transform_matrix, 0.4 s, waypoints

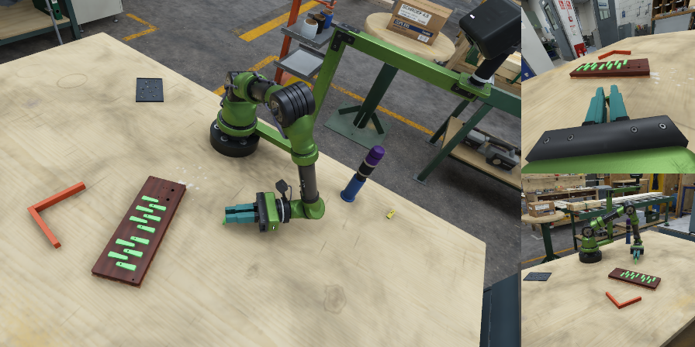R 283 184 810, 63 -76 -13, -77 -64 0, 12. Camera 654 378 1460, -62 -24 -74, -53 83 18
matrix: 0.085 -0.768 0.634 0.283 -0.103 -0.640 -0.762 0.184 0.991 0.000 -0.134 0.810; gripper: 0.012

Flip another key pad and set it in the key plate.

matrix: 0.094 -0.766 0.636 0.277 -0.109 -0.642 -0.759 0.193 0.990 0.001 -0.144 0.805; gripper: 0.009
